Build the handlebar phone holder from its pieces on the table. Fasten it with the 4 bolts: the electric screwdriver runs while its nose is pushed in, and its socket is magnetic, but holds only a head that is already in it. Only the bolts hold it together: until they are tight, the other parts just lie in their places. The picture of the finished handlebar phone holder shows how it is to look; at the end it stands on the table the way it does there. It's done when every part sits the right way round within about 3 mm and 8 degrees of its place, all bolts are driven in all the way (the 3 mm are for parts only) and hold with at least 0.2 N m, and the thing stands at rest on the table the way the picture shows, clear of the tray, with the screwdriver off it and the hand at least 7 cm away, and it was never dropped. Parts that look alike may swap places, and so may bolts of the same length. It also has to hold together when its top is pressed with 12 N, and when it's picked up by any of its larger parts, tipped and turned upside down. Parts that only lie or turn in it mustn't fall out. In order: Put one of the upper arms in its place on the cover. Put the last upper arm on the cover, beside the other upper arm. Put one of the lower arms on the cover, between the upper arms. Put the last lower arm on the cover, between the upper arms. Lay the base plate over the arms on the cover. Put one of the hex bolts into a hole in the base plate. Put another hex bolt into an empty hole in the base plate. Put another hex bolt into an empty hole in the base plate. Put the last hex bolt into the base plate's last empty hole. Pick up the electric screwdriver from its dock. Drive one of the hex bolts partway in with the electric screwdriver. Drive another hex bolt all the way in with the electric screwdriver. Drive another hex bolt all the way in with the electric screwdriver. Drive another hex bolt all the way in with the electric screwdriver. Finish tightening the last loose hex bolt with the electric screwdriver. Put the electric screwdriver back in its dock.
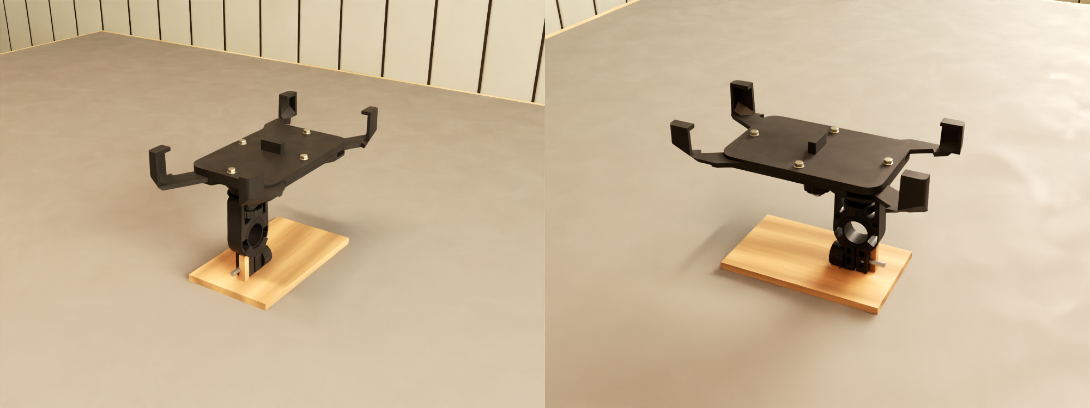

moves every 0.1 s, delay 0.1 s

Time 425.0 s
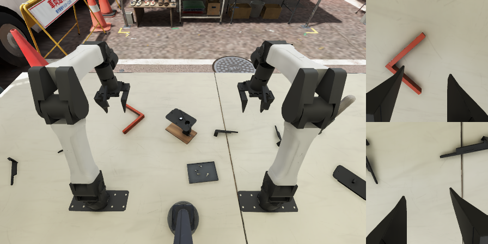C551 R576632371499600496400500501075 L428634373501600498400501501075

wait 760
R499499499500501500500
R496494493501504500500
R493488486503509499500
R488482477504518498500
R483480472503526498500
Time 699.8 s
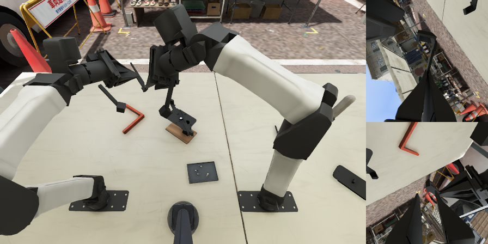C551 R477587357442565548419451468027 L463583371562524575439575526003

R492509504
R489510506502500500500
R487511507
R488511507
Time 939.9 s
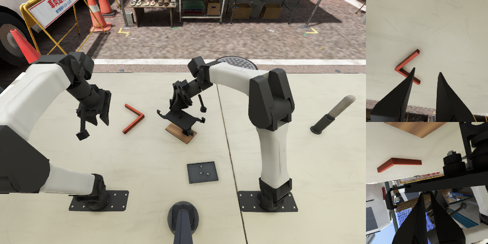C551 R488629372414542470530494405013 L426621347501596527400500505041

R500463477505495494500
R503459469507493491500
R506461462508492489500
R510468457509491488505
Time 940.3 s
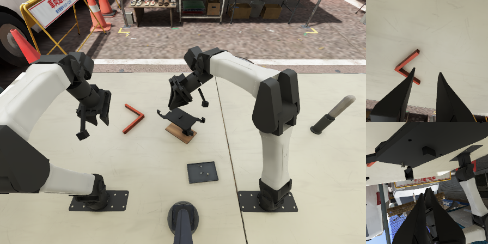C551 R489616361422553467537497407013 L426621347501596527400500505041

R516475452510489488500
R522482449511488488497
R525492450511487488500
R528504452510487487500
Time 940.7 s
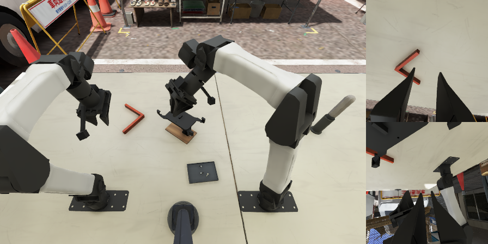C551 R496609343436568464551502414015 L426621347501596527400500505041

R530518457509487486500
R531527463508487486500
R531532467507488487500
R530535471507488489500
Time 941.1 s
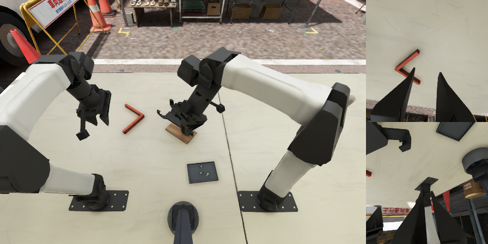C551 R505616330454581463563501423015 L426621347501596527400500505041

R530539475506488490500
R529543479506488491500
R528546481506489492500
R529548481506489493500
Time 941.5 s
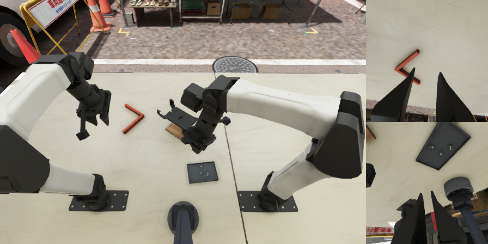C551 R516632321470588464574498433015 L426621347501596527400500505041

R529546483506490493500
R525541486505491494500
R517531489503493496500
R510522491502495497500
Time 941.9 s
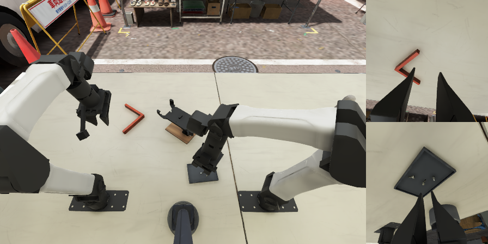C551 R526649315482593467582496443015 L426621347501596527400500505041

R505515493501497498500
R503510495
R502506497
hold
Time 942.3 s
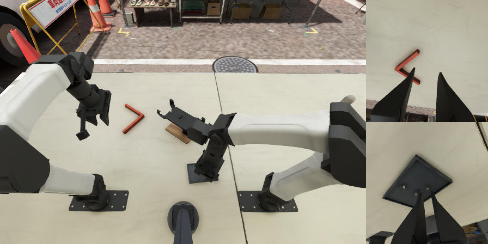C551 R528654313485593468584495446015 L426621347501596527400500505041

hold
hold
hold
R500501499
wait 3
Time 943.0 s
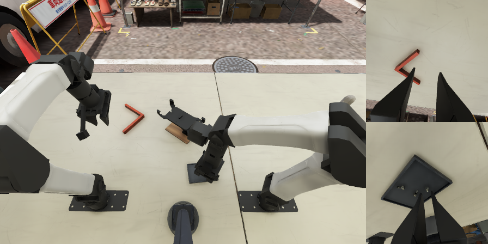C551 R528654312485593468584495446015 L426621347501596527400500505041

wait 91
R501502501
R501503501500501499500
R501506501
R502508501500501499500
R502509501
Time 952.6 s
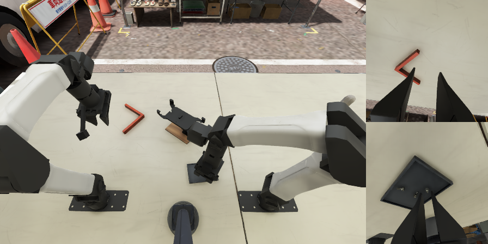C551 R528656312485593468583494445015 L426621347501596527400500505041

R502508501500501500500
R501506501
R501505501
hold
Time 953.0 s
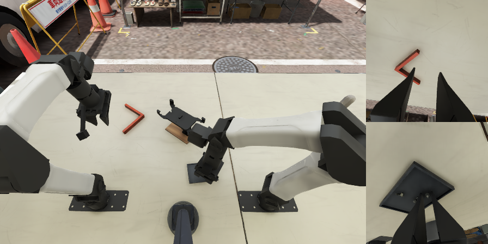C551 R528658313485593468583495444015 L426621347501596527400500505041

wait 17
R501504500500500499485
hold
R502504501500501499500
hold
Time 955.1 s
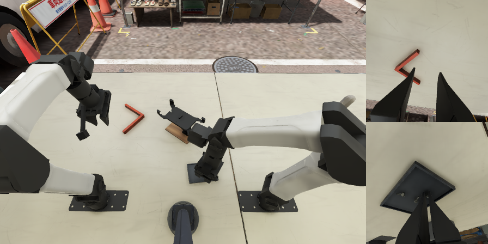C551 R528658313484594468583495444006 L426621347501596527400500505041

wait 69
R501501500500500499500
R500495502
R499486505502500499500
R496474508505498498500
R494466515509497496500
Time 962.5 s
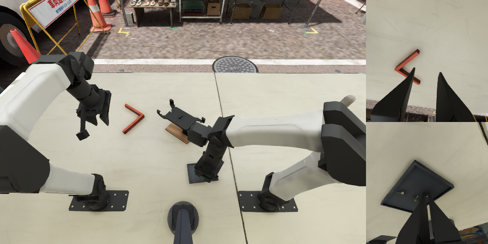C551 R528655313486594469583494445006 L426621347501596527400500505041

R494459522512496493500
R495456527514495490500
R495454530516495489500
R493454532518495490500
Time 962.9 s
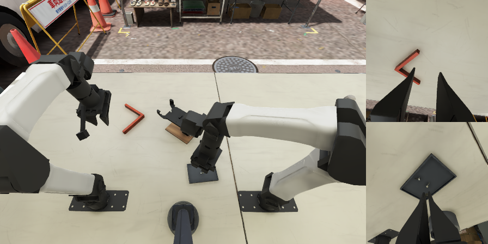C551 R525639322496599484585495448006 L426621347501596527400500505041

R491455534520496492500
R488457536522496493500
R485460539525496493500
R480467542527495491500
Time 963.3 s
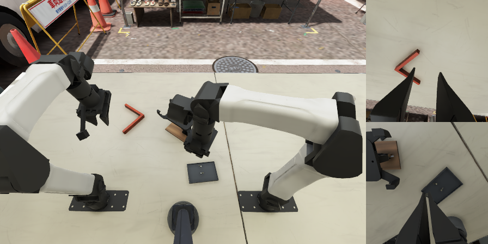C551 R521622335506599512588500452006 L426621347501596527400500505041

R476477544528495487500
R472489542529495483500
R468501537528494481500
R465513530527494482500
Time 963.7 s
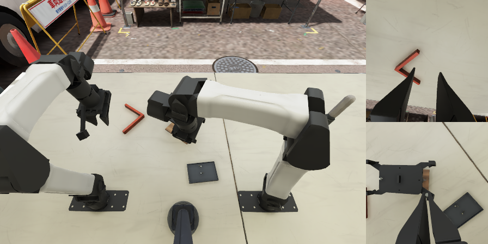C551 R512615352520585548591501459006 L426621347501596527400500505041

R464523524527494485500
R468527517524494488500
R477526508517496492500
R486521502510497495500
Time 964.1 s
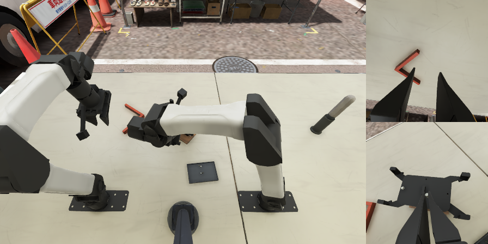C551 R500622360529563572594497465006 L426621347501596527400500505041

R492517499505498497500
R497512498
R499509498
R500506499
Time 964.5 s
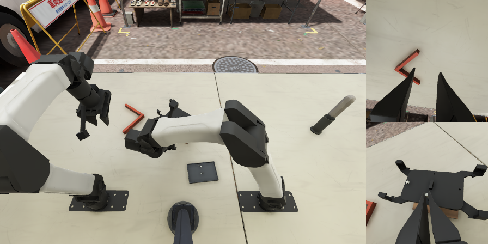C551 R496628360529555579595497468006 L426621347501596527400500505041

hold
R499502499
hold
hold
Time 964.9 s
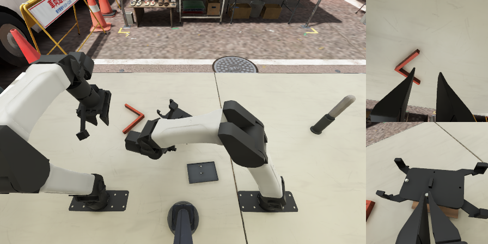C551 R496629360529555578595496468006 L426621347501596527400500505041

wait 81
R500502500
R501503501
R501505501501500499500
R501506501501500498500
